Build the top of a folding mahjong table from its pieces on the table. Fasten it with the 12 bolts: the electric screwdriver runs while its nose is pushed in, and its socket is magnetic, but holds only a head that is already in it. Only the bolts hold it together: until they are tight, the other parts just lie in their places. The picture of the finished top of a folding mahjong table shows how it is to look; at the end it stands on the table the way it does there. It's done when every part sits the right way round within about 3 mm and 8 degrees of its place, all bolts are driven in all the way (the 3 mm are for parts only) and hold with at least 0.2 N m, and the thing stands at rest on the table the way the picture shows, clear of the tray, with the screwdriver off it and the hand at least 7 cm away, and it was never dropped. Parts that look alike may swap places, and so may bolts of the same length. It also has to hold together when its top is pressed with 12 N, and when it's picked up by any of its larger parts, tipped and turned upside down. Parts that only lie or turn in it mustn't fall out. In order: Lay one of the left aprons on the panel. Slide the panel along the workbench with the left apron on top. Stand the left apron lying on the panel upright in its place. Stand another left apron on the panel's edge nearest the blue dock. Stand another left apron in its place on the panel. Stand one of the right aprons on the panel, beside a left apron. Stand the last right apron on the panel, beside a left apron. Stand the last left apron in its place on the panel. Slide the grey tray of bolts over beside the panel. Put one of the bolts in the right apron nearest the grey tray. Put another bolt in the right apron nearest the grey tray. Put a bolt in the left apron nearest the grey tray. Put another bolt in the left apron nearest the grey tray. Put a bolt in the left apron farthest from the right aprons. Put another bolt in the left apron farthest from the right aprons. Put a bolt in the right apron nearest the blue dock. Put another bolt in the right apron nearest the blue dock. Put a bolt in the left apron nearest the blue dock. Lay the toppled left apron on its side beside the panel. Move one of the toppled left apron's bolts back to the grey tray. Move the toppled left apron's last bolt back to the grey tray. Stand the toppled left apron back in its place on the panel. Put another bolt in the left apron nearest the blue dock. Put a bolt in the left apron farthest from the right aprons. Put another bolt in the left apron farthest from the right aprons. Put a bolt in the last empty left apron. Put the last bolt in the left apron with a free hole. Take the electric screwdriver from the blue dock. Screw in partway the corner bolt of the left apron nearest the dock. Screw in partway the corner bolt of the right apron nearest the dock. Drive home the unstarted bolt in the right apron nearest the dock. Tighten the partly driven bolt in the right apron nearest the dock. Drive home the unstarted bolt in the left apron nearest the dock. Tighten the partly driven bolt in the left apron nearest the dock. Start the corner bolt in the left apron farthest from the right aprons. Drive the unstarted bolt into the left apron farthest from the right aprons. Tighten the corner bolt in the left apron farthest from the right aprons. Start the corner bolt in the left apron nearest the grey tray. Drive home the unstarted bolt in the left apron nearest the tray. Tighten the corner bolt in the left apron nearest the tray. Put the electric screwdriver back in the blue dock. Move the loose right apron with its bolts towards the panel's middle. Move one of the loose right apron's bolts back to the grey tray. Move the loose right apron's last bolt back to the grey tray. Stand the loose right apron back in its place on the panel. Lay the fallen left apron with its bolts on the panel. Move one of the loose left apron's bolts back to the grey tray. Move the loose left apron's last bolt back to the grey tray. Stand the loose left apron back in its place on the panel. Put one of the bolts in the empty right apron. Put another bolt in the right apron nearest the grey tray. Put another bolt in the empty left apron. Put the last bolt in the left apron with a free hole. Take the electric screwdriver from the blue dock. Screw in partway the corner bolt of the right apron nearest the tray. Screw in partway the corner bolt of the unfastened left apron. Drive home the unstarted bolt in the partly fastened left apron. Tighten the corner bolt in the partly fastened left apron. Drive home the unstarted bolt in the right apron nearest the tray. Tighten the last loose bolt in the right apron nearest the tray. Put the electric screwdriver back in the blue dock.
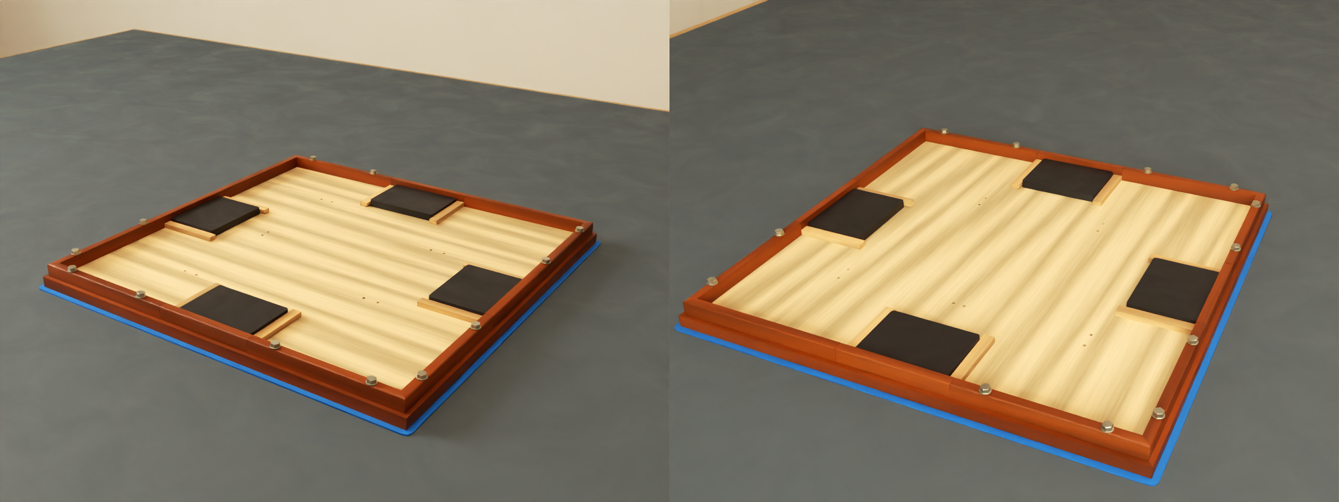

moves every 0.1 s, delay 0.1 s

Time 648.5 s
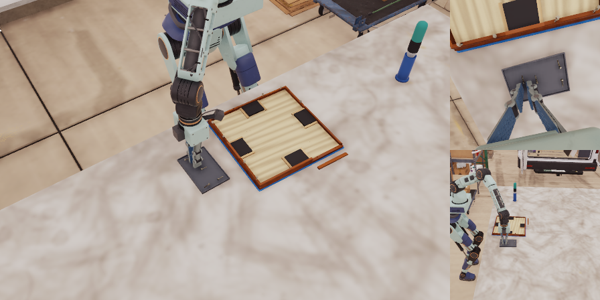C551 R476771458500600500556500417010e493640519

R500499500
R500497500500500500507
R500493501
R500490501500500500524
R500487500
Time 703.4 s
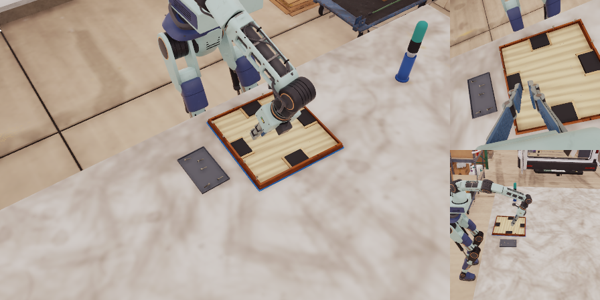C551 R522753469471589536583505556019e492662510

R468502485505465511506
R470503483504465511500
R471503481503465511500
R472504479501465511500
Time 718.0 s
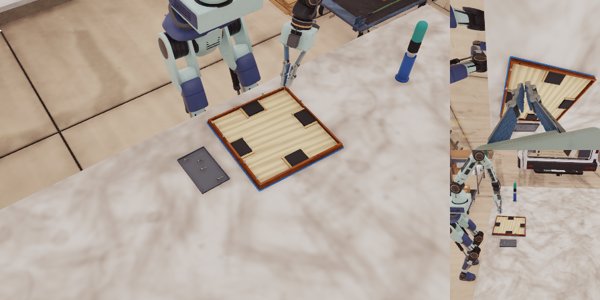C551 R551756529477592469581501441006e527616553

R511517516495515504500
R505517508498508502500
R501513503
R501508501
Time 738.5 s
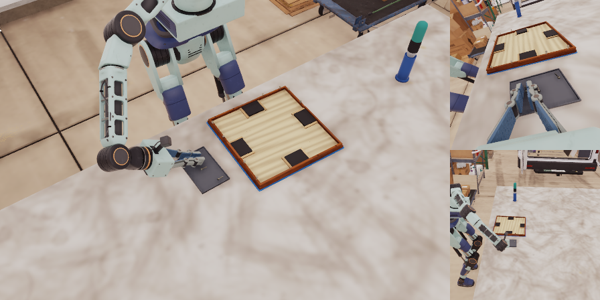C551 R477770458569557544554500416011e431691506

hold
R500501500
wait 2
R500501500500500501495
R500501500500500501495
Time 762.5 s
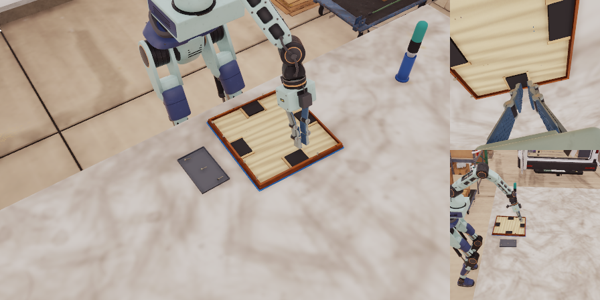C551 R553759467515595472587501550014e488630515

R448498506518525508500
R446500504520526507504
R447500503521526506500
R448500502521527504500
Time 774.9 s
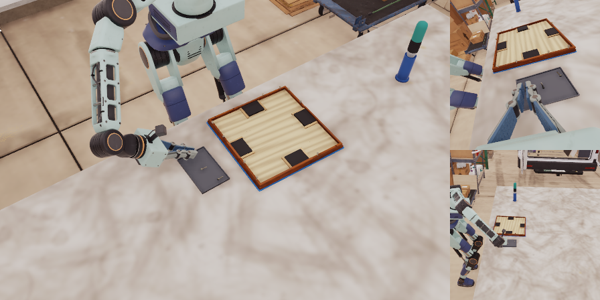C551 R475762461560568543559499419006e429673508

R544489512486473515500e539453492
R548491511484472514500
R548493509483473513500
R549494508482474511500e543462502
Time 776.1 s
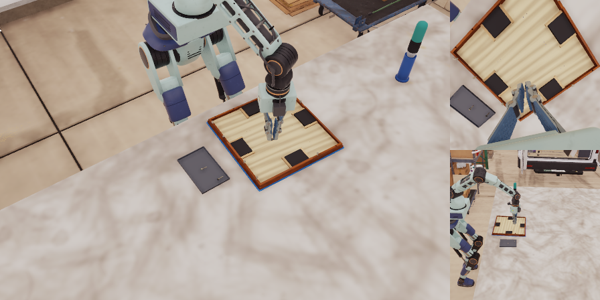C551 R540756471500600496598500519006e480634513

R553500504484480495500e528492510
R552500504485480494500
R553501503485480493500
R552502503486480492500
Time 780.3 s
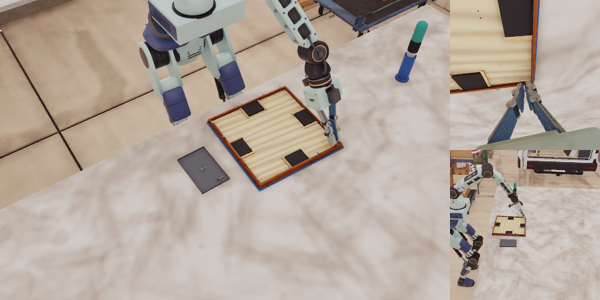C551 R581764474531589467574500567006e506636520

hold
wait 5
R500501500
R500502500
R500502500
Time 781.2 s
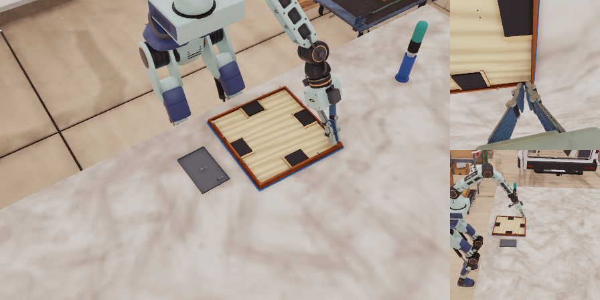C551 R581765474531589467574500567006e506636520

R500502500
R500502500
R500502499
R500502499
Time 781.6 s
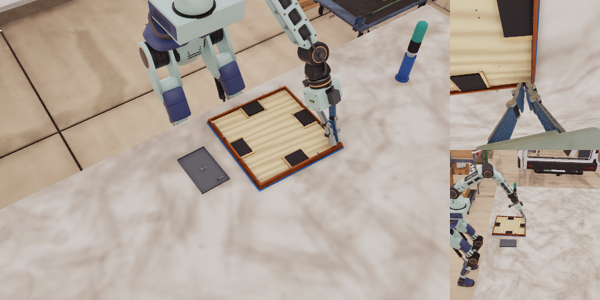C551 R581765474531589467574500567006e506636520

R499503500
R500504501
R500504500
hold
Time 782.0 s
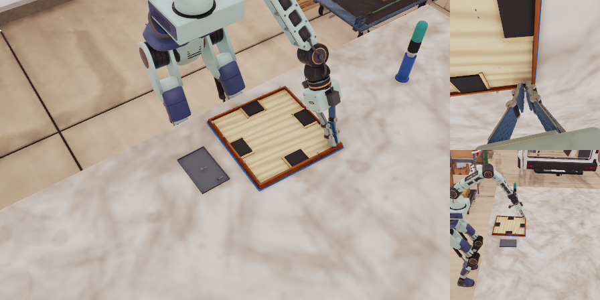C551 R581767474531589467574500567006e507637519

hold
hold
hold
hold
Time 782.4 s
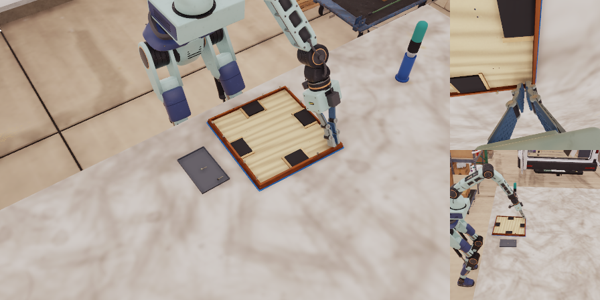C551 R581767474531589467574500567006e507637519

hold
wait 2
R500500500500500500503
hold
hold
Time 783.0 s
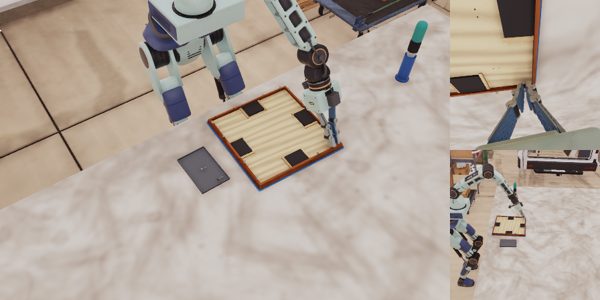C551 R581767474531589467574500567007e507637519

hold
hold
hold
hold
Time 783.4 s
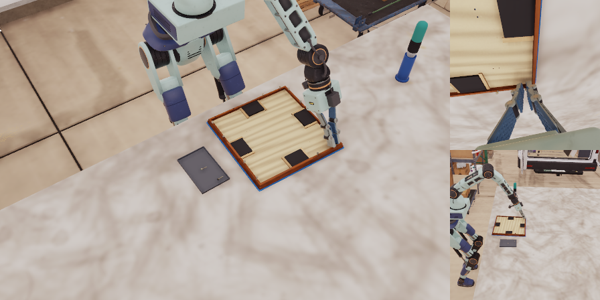C551 R581767474531589467574500567009e507637519

hold
hold
hold
hold
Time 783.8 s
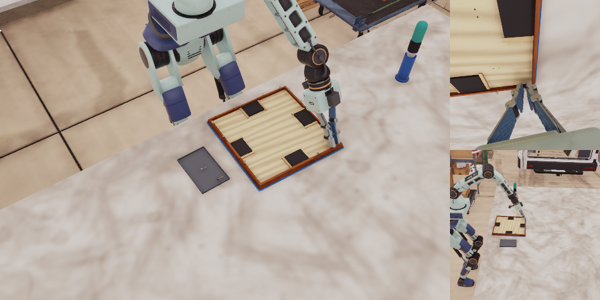C551 R581767474531589467574500567009e507637519

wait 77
R500499500
R500496500
R498492500500501501500
R495486499501503501500
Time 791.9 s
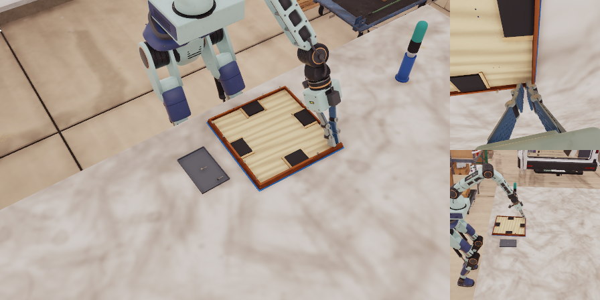C551 R581766474531589466574500567009e507637519

R487481496503506503505
R476479493507511506500
R465481492512517508503
R455485490516522509500
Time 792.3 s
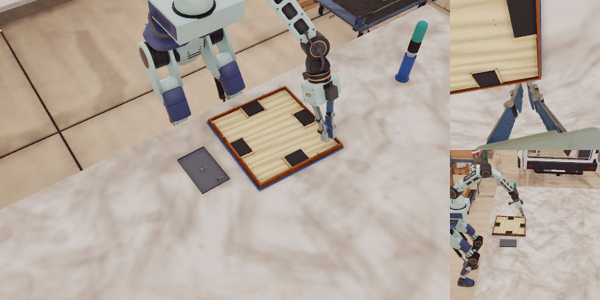C551 R571757471518594471584500554014e497633518

R450489489519524508500
R447493489520525507500e471514482
R447496490521525506503
R447498490522526504500
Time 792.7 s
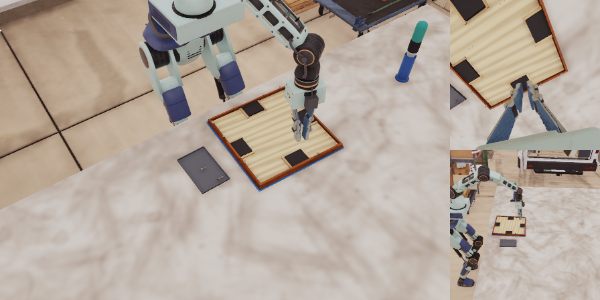C551 R549753467501600496598500520013e485638511

R448499490522526502505
R447501489521525500500
R447502488521525498500e465530484
R449503488521526496500
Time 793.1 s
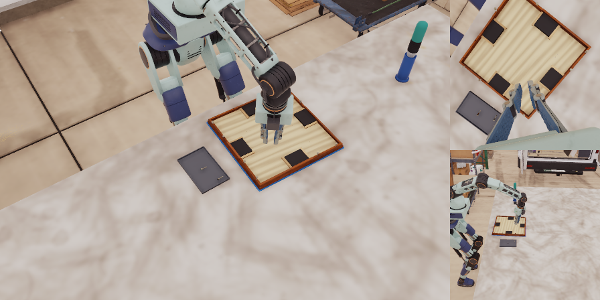C551 R527753462506596527598499481018e472648504

R450505488520526494503
R449506488519525492500
R449507488518524490500
R449510488517525489500
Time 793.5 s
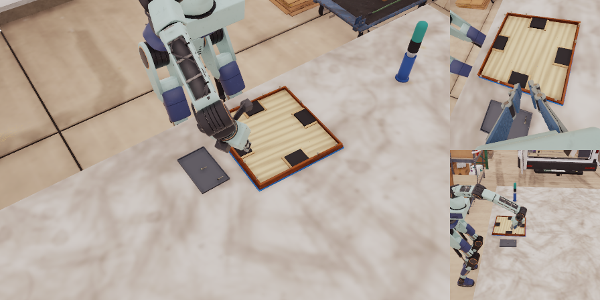C551 R508754457527585546587499450021e460659501

R451513489516525488500e460549500
R454517489514523487500
R459520490511520488505
R470522493508515490500
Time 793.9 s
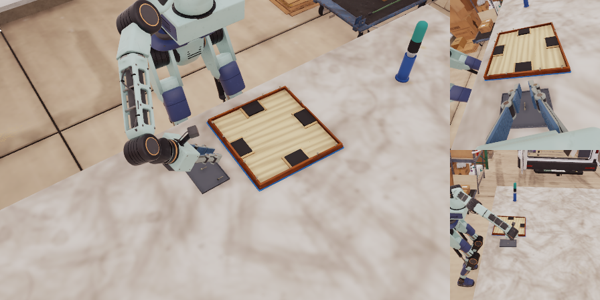C551 R485761452562563547561499421025e441685501

R482520495505510494500
R491515497502505497500
R498508499
R500504500
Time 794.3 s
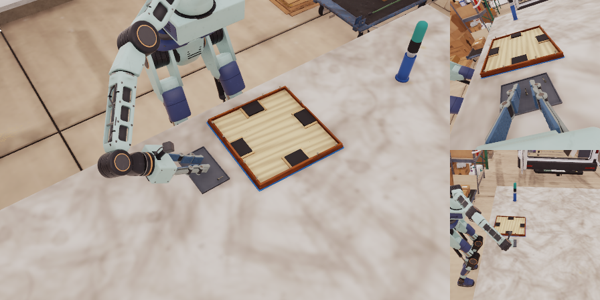C551 R480767450570557543553499415026e440696502

R500501500500500501497
R500500500500500501507
hold
hold
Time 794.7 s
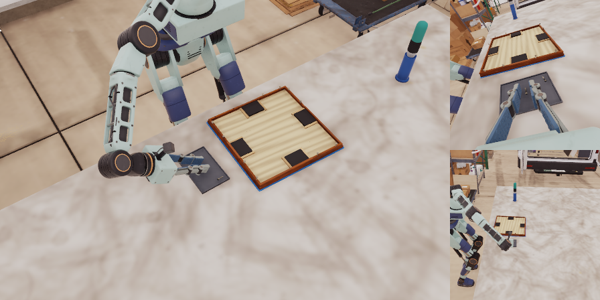C551 R480767450570557543553500415023e440696502

hold
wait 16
R500500500500500500494
R500501500500499500500
R499503501500498500491
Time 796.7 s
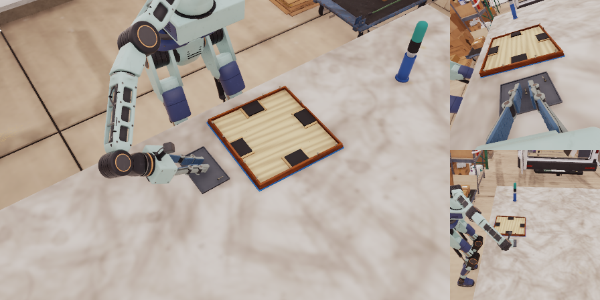C551 R480767450569558543553500415016e440696502

R500506501500497500500
R500508500
R500507500500498500500
R500504501
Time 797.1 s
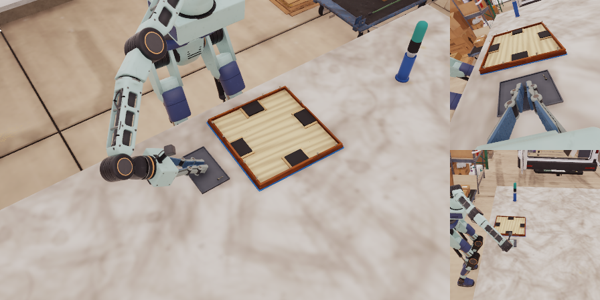C551 R479770450568558546556500417010e446702501

R500503500
R499501500
hold
hold
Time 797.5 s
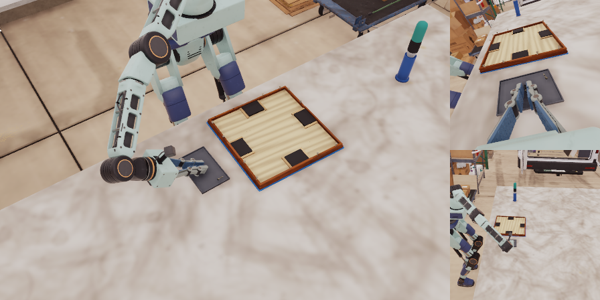C551 R479771450568558546556500417010e447704501

hold
R500501500500500500495
R500501500500500500495
R501501500500500500493
hold
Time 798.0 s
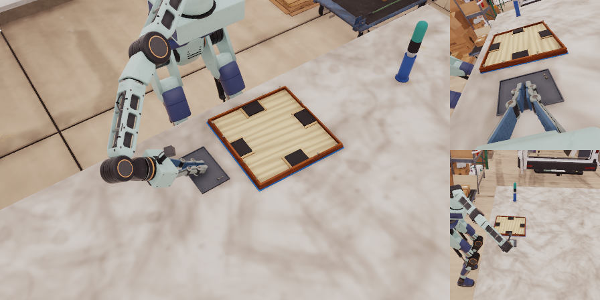C551 R479771450568558546556499417006e447704501

hold
R500501500
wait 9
R500500500
R500499500
R500495500
R501489500500501501500
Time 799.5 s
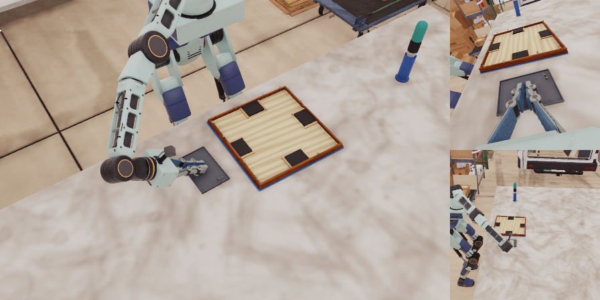C551 R480771451568558546556500417006e446703501

R501486501499503502500
R503487505497505504500
R504489509496507506500
R505489511496508507500
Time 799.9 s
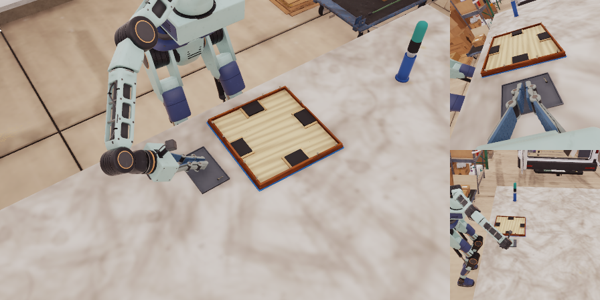C551 R481765452567562541552500415006e433683504

R506489512496510508500e474449521
R509490516495512512500
R511491520494515514500
R513492524494517517500
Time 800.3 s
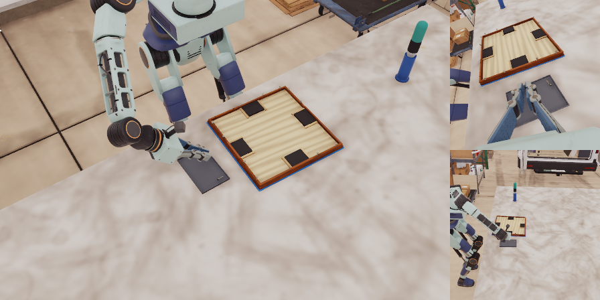C551 R484761458562574526538500407006e425658514

R515493529495521521500
R517493534496524525500
R518494536499525527500
R517495534501524526500e582446519
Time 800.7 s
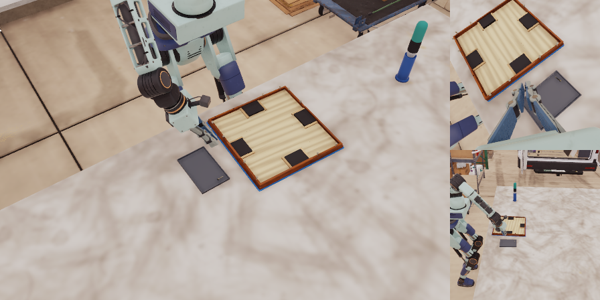C551 R490758471539592502505500400006e444626525

R516496531503521523500
R514497528504519520500
R514497526506519520500
R514498528508520521500
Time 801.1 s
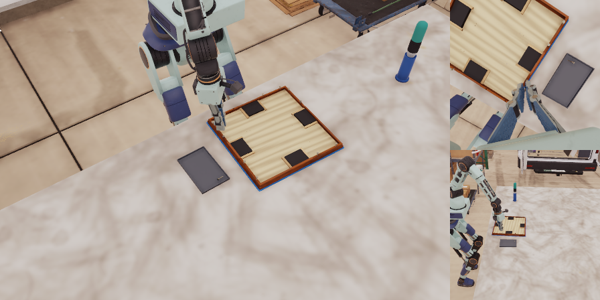C551 R496757483511599497477500403006e469615531

R515499530509521521500
R517501534512523522500
R517504535515524522500
R516508532515521519500e549528489
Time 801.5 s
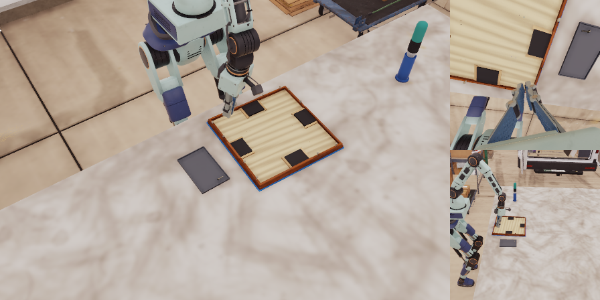C551 R502756496482598512447500415006e494616535

R513512526512517514500e545529492
R509514517508511508500e533524494
R504515508504505503500e522518496
R501512503502502501500
